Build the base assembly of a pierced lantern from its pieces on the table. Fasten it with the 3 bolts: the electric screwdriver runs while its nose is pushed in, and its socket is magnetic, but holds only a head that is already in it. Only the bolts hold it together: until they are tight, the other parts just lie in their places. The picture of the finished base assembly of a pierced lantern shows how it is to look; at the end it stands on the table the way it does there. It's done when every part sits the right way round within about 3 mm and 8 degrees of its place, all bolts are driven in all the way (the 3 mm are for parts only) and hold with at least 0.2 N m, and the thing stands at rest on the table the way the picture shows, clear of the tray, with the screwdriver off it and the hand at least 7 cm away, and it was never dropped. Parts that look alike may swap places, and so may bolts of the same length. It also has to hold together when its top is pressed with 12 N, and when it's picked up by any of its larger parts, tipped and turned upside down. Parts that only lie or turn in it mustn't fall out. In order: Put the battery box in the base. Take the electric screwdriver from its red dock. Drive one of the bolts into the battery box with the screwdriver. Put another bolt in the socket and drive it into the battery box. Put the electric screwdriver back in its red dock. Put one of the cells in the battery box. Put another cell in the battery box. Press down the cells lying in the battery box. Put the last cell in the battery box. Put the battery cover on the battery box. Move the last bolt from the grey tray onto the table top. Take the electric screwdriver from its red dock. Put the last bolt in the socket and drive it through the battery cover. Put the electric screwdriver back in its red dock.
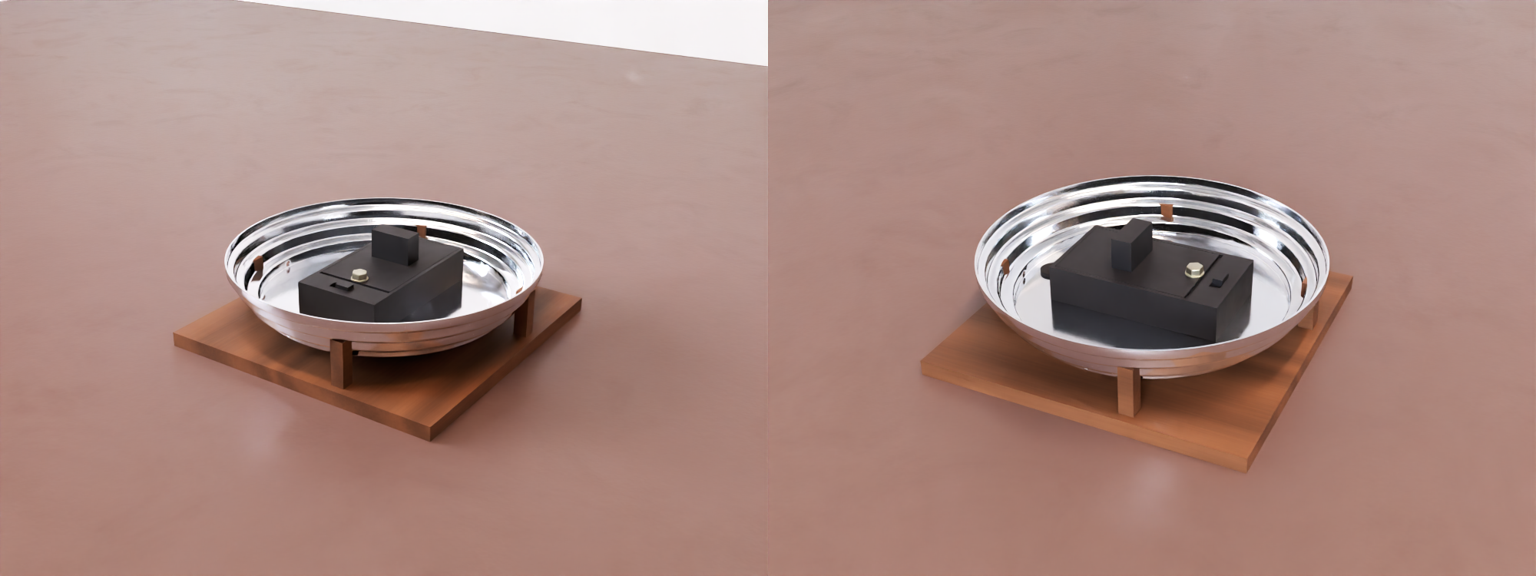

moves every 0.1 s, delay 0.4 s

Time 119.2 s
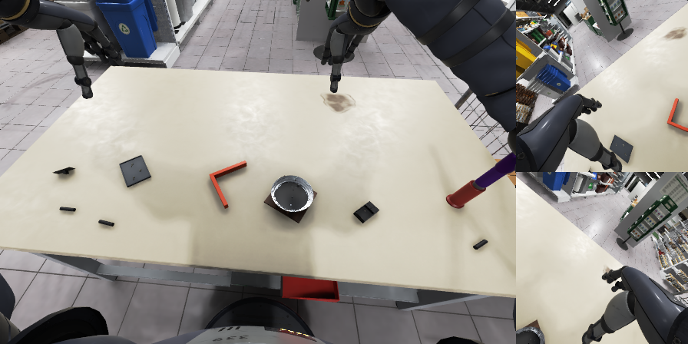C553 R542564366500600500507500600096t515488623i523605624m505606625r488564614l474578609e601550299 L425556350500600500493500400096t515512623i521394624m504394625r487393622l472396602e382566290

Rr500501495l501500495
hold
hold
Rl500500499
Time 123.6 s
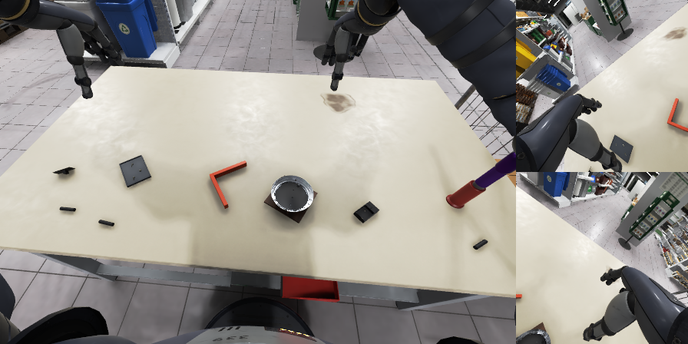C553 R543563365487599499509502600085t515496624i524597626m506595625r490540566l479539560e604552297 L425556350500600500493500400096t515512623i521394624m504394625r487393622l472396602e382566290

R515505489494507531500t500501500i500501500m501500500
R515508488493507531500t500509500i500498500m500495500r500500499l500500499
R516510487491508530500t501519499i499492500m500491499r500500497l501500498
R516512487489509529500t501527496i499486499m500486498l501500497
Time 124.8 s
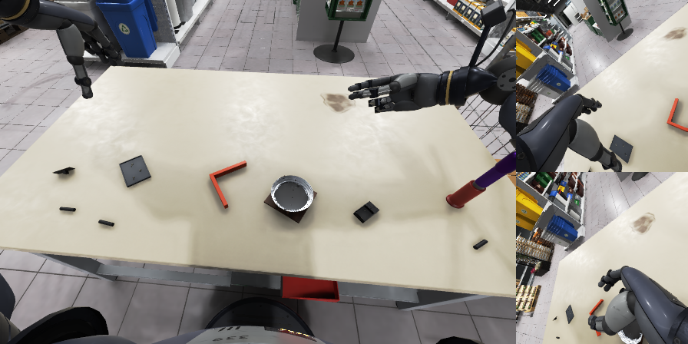C553 R557569351402519504513551585056t515512624i524583625m506583625r490540566l478539559e628579261 L425556350500600500493500400096t515512623i521394624m504394625r487393622l472396602e382566290

R511517485482512523500
R510517486481512523500
R509516487482511523500e502499473
R508515487483511524500
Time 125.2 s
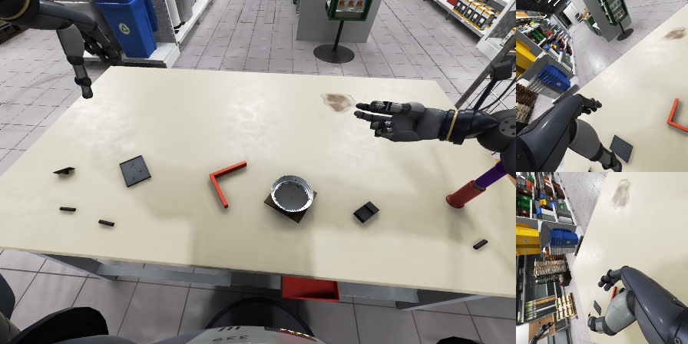C553 R563576345405480524501575566058t515510625i524583625m506583625r490540566l479539559e633580241 L425556350500600500493500400096t515512623i521394624m504394625r487393622l472396602e382566290

R507514487485511525500
R505512489487510526500
R503510491489510527500
R502509492491510528500
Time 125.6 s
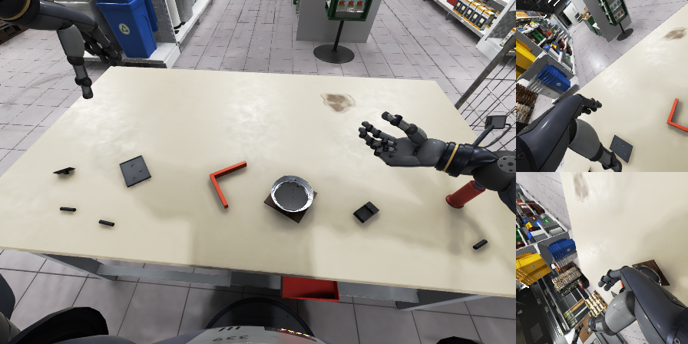C553 R568582340423458548481587545058t515510625i524583625m506583625r490540566l479539559e634580229 L425557350500600500493500400096t515512623i521394624m504394625r487393622l472396602e382567290

R502508493492510529500
R502507494492511530500
R501507494492510529500
R502508494491510528500
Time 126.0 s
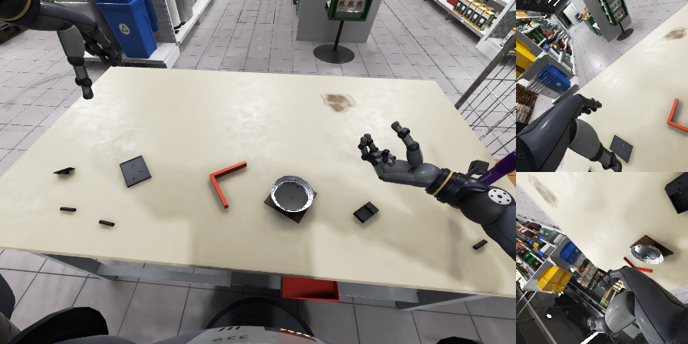C553 R570586336452442566452580535058t515510625i524583625m506583625r490540566l479539559e629590219 L425557350500600500493500400096t515512623i521394624m504394625r487393622l472396602e382567290

R502507493489509528500
R502507492488508529500
R503508492487508528500
R505508492485507527500
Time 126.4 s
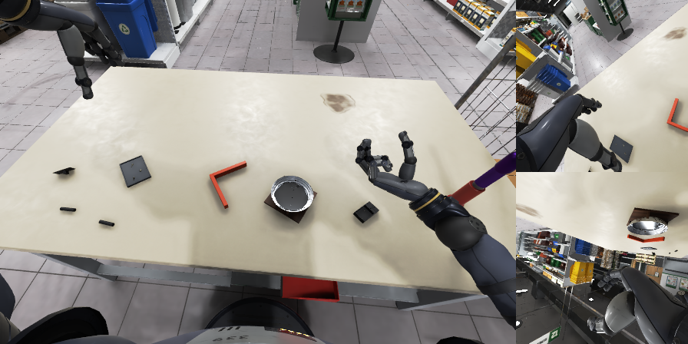C553 R573589334486438577429561536058t515510625i524583625m506583625r490540566l479539559e620602212 L425557350500600500493500400096t515512623i521394624m504394625r487393622l472396602e382567290

R506508492484506526500
R507509492482506525500
R508509492480506522500
R509509492478505518500
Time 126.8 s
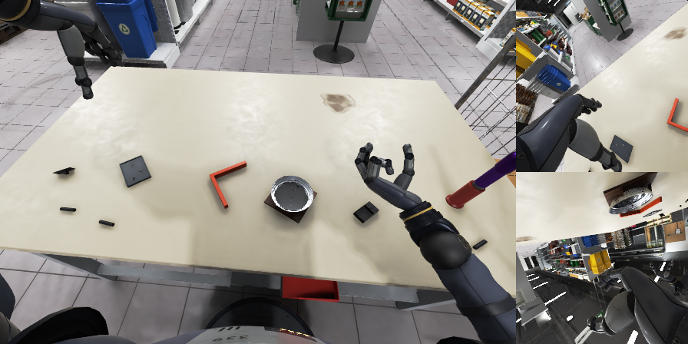C553 R576593331523459588412530537058t515510625i524583625m506583625r490540566l479539559e610610204 L425557350500600500493500400096t515512623i521394624m504394625r487393622l472396602e382567290

R509510493475505514500
R510511494473505512500e536460518
R510511494473505511500
R507511495473506510500
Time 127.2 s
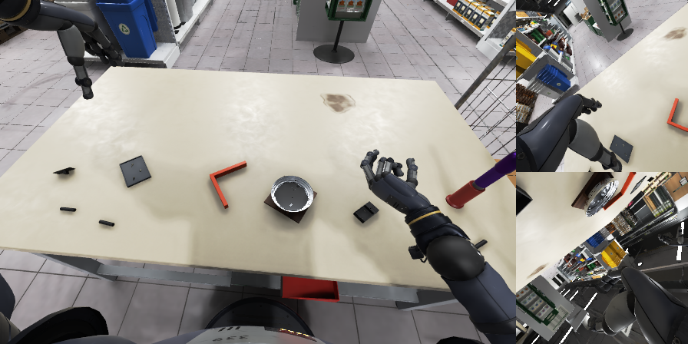C553 R580599328539497592409511539058t515510625i524583625m506583625r490540566l479539559e616603202 L425557350500600500493500400096t515512623i521394624m504394625r487393622l472396602e382567290

R505510496474508512500
R502507498476510515500
R501506499478513517500
R501504500479514519500
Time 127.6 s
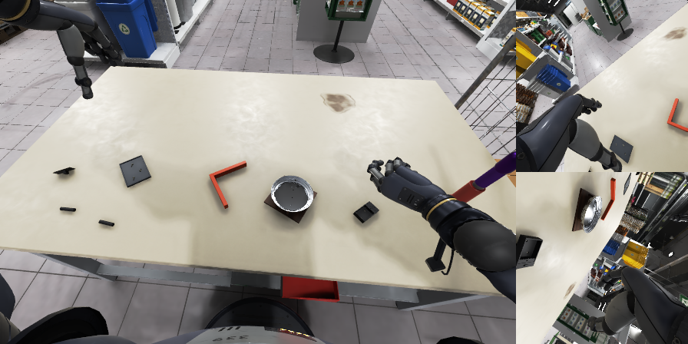C553 R583604325543535583410511542058t515510625i524583625m506583625r490540566l479539559e627589208 L425557350500600500493500400096t515512623i521394624m504394625r487393622l472396602e382567290

R501503500480515521500
R502503500481515521500e500503516
R502504501482515521500
R502504502482515521500
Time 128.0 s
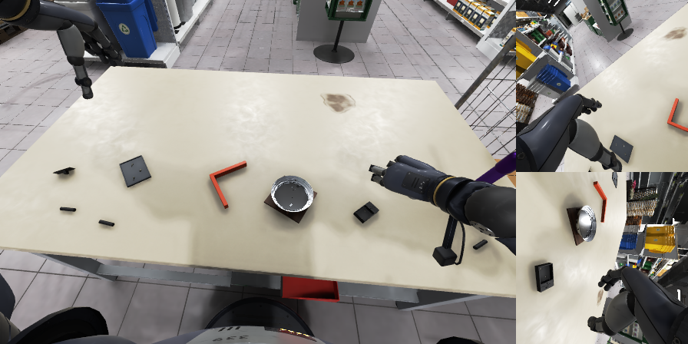C553 R585610323540574554417505555058t515510625i524583625m506583625r490540566l479539559e636574223 L425557350500600500493500400096t515512623i521394624m504394625r487393622l472396602e382567290

R503506502483514519500
R504510502485512516500
R503516501489510513500
R502522501492507509500
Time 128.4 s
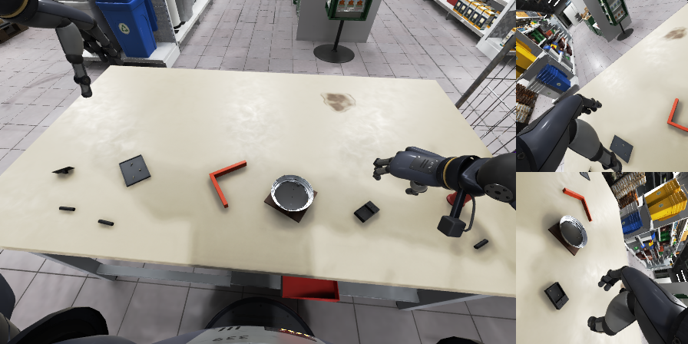C553 R585611322521595522431499573058t515510625i524583625m506583625r490540566l479539559e635576229 L425556350500600500493500400096t515512623i521394624m504394625r487393622l472396602e382566290

R501527500495505506500
R499529500
R498529500
R499525501500500500500
